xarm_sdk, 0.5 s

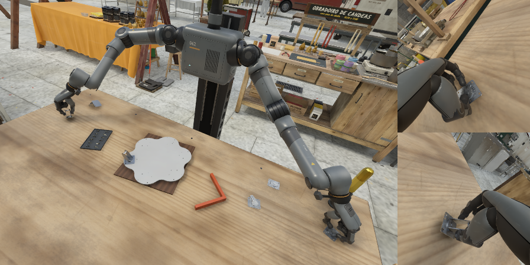R 550 -586 36, 0 0 -100, 69 -72 0, 9, tips 16 28 123, 25 63 125, 6 44 69, -13 42 61. L 484 774 9, 1 2 -100, -49 -87 -2, 8, tips 17 -29 107, 25 -64 109, 6 -44 75, -13 -40 67. Camera 1036 405 690, -72 -30 -63, -46 88 11
right.set_servo_cartesian([550.3, -586.3, 36.4, -179.9, 0.1, 44.0])
right.set_gripper_position(77)
right.move_thumb(16.3, 28.1, 123.2)
right.move_index(24.9, 62.6, 124.9)
right.move_middle(5.6, 44.2, 68.9)
right.move_ring(-13.3, 41.5, 61.5)
left.set_servo_cartesian([484.1, 773.5, 8.8, -178.6, 0.0, -29.6])
left.set_gripper_position(73)
left.move_thumb(17.4, -29.1, 107.3)
left.move_index(25.5, -63.7, 108.7)
left.move_middle(5.6, -44.0, 75.0)
left.move_ring(-13.1, -40.0, 67.0)

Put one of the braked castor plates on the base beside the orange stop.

right.set_servo_cartesian([556.5, -577.6, 31.8, -179.9, 0.6, 44.0])
right.set_gripper_position(0)
right.move_thumb(18.3, 31.1, 123.2)
right.move_index(25.0, 59.1, 124.0)
right.move_middle(5.6, 44.1, 69.1)
right.move_ring(-13.2, 41.0, 61.9)
left.set_servo_cartesian([484.3, 773.5, 8.8, -178.6, 0.0, -29.7])
left.move_thumb(17.4, -29.0, 107.4)
left.move_index(25.5, -63.0, 108.3)
left.move_middle(5.6, -44.1, 75.1)
left.move_ring(-13.1, -40.0, 67.1)
